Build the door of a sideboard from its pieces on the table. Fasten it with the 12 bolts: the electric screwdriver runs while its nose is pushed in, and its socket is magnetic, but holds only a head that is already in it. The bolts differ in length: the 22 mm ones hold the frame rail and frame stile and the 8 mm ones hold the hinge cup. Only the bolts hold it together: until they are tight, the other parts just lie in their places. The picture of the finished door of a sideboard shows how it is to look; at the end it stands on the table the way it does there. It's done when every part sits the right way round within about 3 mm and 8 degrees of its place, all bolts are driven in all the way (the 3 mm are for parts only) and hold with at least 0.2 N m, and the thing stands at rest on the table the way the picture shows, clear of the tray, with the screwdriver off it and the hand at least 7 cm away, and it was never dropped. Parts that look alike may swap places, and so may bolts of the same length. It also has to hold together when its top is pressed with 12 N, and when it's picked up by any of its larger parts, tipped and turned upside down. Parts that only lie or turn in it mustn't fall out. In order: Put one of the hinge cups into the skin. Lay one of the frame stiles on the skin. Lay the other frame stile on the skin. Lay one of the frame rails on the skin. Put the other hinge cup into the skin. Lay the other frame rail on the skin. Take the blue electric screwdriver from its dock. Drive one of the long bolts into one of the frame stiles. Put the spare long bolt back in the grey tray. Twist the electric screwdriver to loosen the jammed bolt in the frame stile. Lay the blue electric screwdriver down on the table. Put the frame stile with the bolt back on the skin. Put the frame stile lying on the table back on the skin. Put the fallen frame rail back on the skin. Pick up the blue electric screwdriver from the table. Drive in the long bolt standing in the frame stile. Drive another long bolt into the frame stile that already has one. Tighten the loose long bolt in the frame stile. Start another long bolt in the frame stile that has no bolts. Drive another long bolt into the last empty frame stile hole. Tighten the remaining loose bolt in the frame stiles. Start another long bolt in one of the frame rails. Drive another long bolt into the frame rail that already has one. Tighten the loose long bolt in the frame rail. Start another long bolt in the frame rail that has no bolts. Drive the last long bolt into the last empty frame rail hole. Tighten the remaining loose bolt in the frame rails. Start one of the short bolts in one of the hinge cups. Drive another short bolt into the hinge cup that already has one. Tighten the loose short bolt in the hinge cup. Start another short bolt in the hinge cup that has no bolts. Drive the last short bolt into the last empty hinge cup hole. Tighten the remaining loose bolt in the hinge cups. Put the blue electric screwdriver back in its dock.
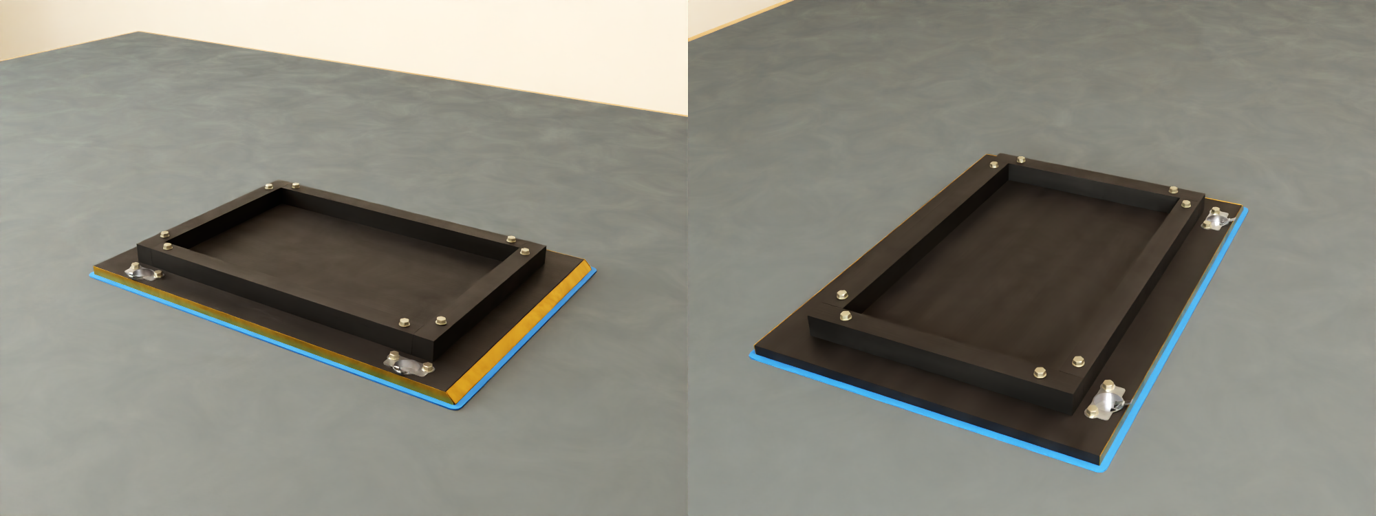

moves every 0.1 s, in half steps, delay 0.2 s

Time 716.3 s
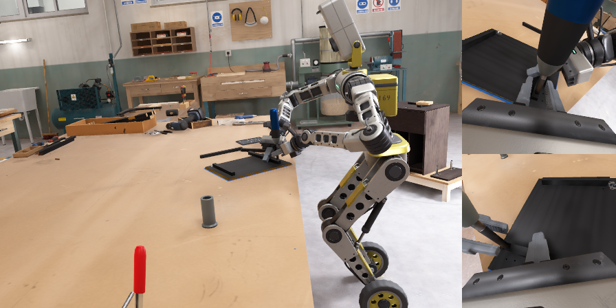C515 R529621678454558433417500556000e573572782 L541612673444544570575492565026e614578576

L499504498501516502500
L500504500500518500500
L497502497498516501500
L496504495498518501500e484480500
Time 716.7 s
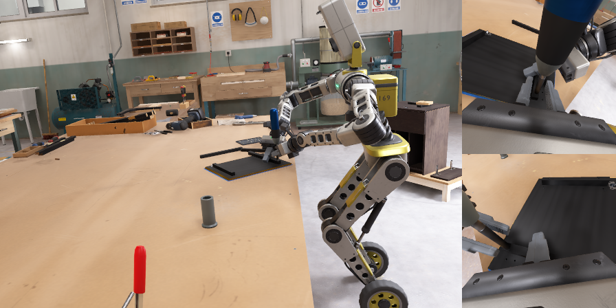C515 R529621678454558433417500556000e573572782 L542612673453544577583493555026e607569574

L499506498500520500500
L497502503501524502500e491510505
L501502504501524502500
L500500503500524503500
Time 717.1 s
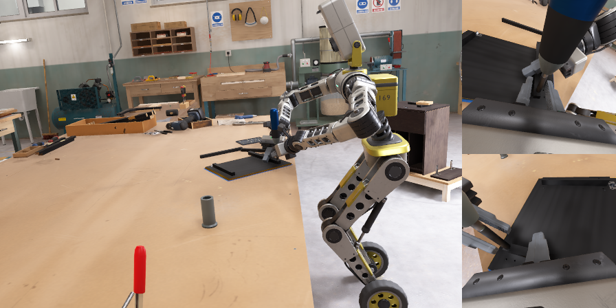C515 R529621678454558433417500556000e574572782 L542612672464544582590494543026e604565574

L501502502500524503500
L498504501500536503500
L498506501500554503500
L500504500500566506500
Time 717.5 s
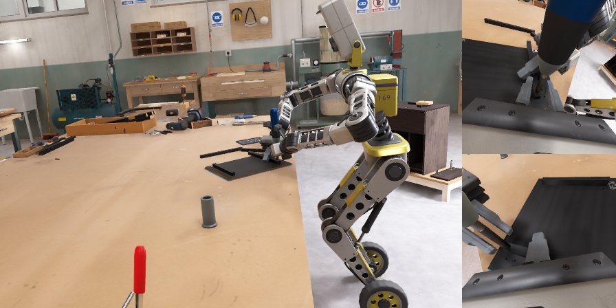C515 R529621678454558433417500556000e573572782 L542612673478543588597496526026e602569575

L503502500501570507500
L506502500500570506500
L504504499498568504500
L504504499500568503500
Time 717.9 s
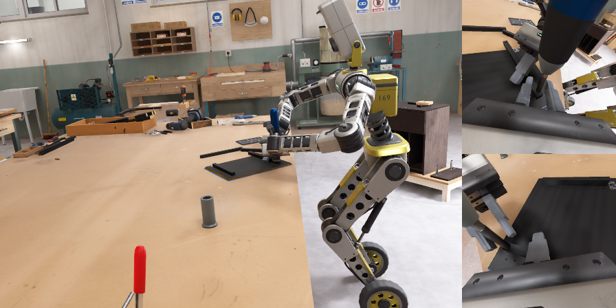C515 R529621678454558433417500556000e573572782 L543612673516542589598501482026e592579583

L503504497501568504500
L503502497501552504500
L500502497498524501500
hold
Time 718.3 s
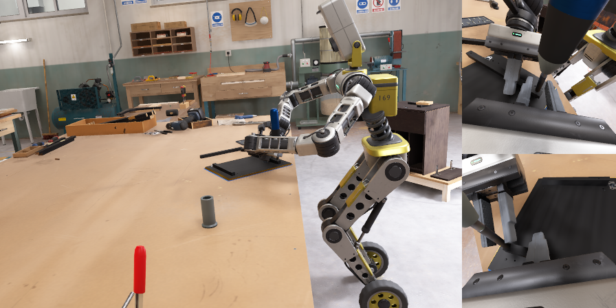C515 R529621678454558433417500556000e573572782 L543612673555543571577505437026e576584599

hold
L498504501500500500500
hold
hold
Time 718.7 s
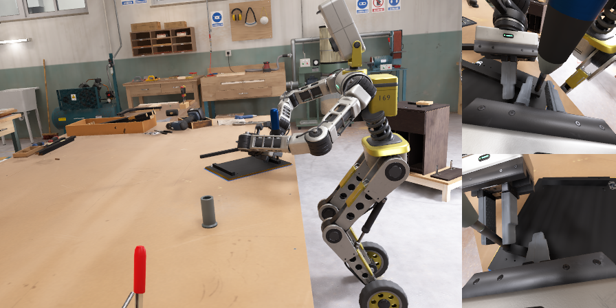C515 R529621678454558433417500556000e573572782 L544612672562544565570505429026e572584602

hold
hold
hold
hold
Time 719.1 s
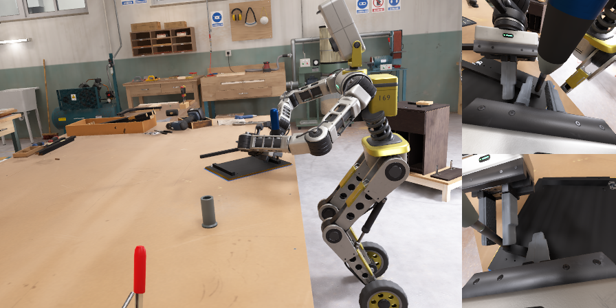C515 R529621678454558433417500556000e573572782 L544613673562544565570505429026e573584602

hold
hold
L497502500500500500492
L497502500499500498500
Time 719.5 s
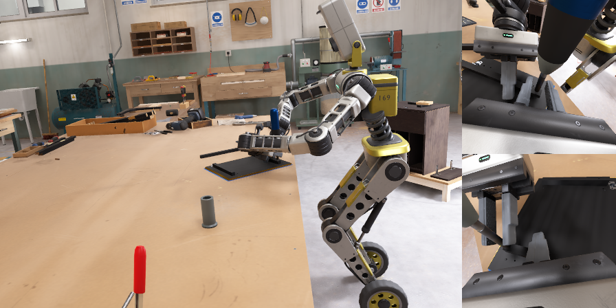C515 R529621678454558433417500556000e573572782 L544613673562544565570505429026e573584602

hold
L499502498499500496500
L499502498500500497482
hold
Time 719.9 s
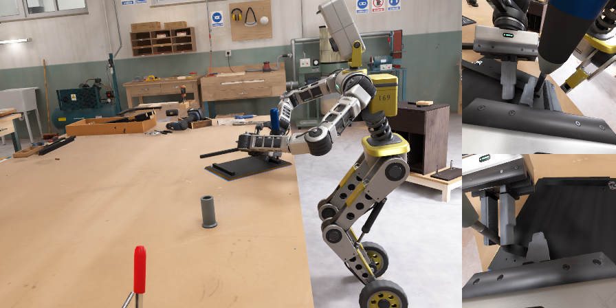C515 R529621678454558433417500556000e573572782 L544613673562544564570505429018e572584602

hold
L497502497499500498500
hold
Le504514507
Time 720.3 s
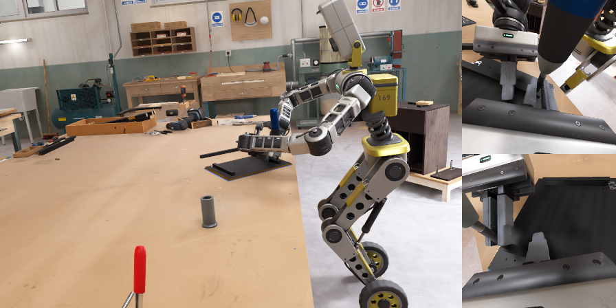C515 R529621678454558433417500556000e573572782 L544613673563543565570504429011e572584603

Le507526515
Le509532519
Le510532521
Le508532525
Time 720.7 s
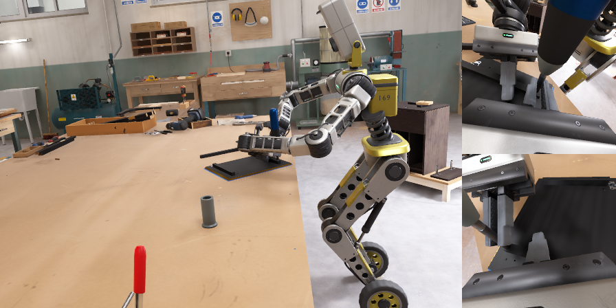C515 R529621678454558433417500556000e573572782 L544613673563543565570504429011e573587604

L495502497499498498500e511530522
L495502497499476498500
L492500497498452501500
L492500497498438501500e583516436
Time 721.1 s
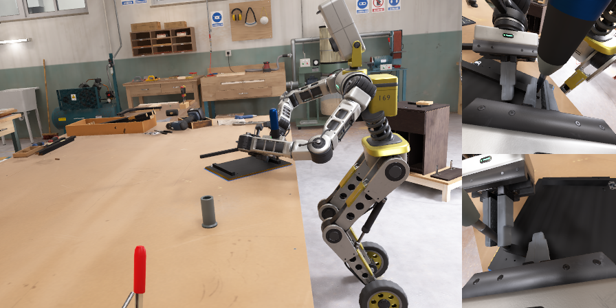C515 R529621678454558433417500556000e573572782 L544613673563543565570504429011e576594609

L492498497500436500500
L492498497500436500500
L492496497499438498500
L490496495499436498500
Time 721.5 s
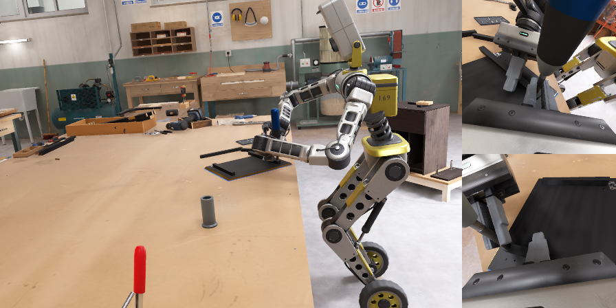C515 R529621678454558433417500556000e573572782 L544613673532543584593504463011e591598598

L490496495500436500500
L492496494500436500500
L492496494500436500500e570480471
L493496495500438500500
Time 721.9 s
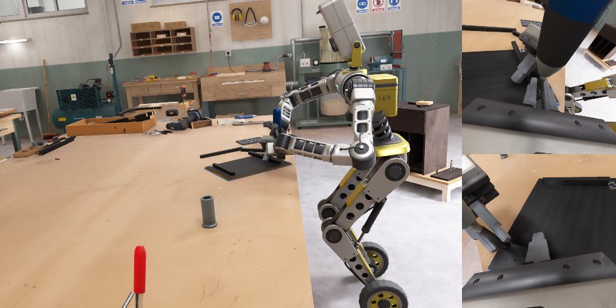C515 R529621678454558433417500556000e573572782 L543612674496543590600503502011e609596588

L493494495501444502500e563520514
L495494497501446502500e579570564
L493494495503444500500
L495494494503452500500
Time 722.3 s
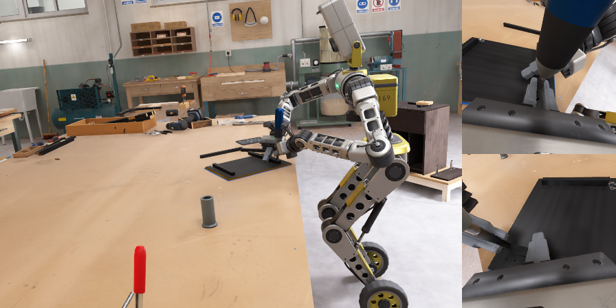C515 R529621678454558433417500556000e573572782 L542612674454544577587504550011e623596586

L496494493501474502500
hold
hold
L497496497500500500500
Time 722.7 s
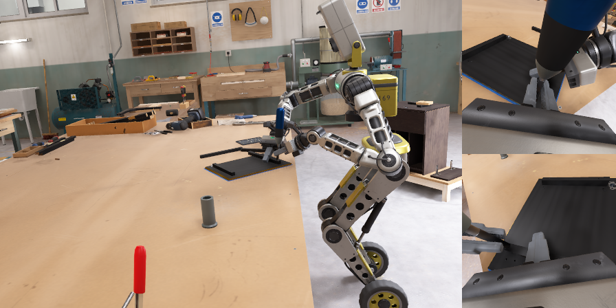C515 R529621678454558432417500556000e573572782 L542612673432544559567503574011e636610603

hold
hold
L499498496
hold
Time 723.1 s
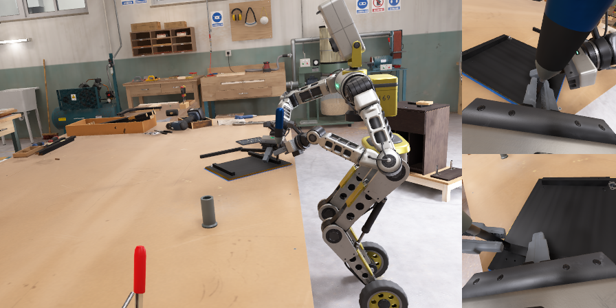C515 R529621678454558432417500556000e573572782 L541611673432543559566502575011e636610604

hold
hold
R504542510
R504544510
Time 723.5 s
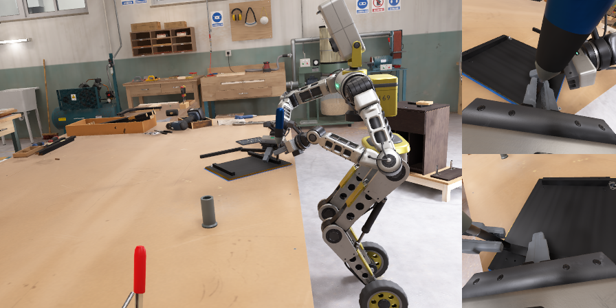C515 R529621677454558432417500556000e573572782 L541611673432543559566503575011e636610604

L499500496498500501515
hold
hold
hold
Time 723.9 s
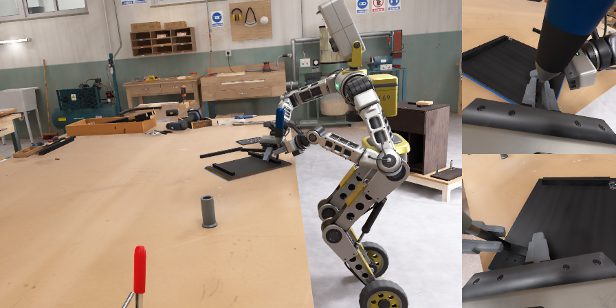C515 R529621678454558433417500556000e573572782 L541611673431543559566503575026e636610603

L498504501499508498500
L498506504497532500500
L498508504496552501500
L497508500496560501500e412408404
